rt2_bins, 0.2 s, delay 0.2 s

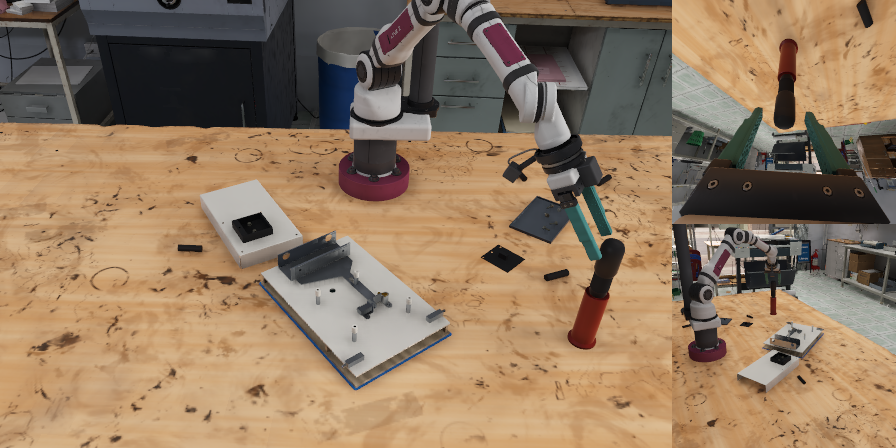R 491 341 215, 28 49 -82, -87 50 0, 62. Camera 1276 -46 815, -80 -3 -60, -4 100 0

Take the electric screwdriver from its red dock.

0 131 134 119 128 128 128 102
